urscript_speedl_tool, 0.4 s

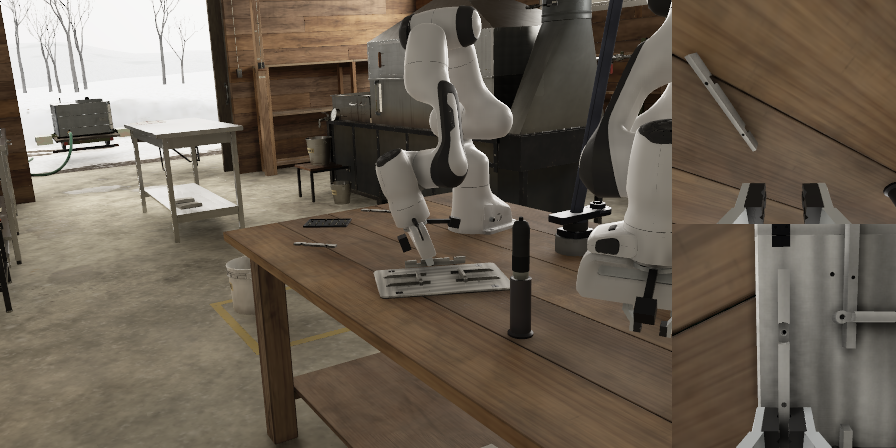R 202 489 1546, 32 95 1, 3 1 -100, 5. L 423 386 850, 2 100 9, -85 -3 53, 24. Camera 523, -2 24 97, 100 6 0

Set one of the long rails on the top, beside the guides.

speedl(in_tool([0.000, 0.000, 0.000, 0.00, 0.00, 0.00]), a=5) # right
rq_move(255) # right
speedl(in_tool([0.094, -0.106, 0.093, 0.04, 0.15, -0.87]), a=5) # left
rq_move(178) # left
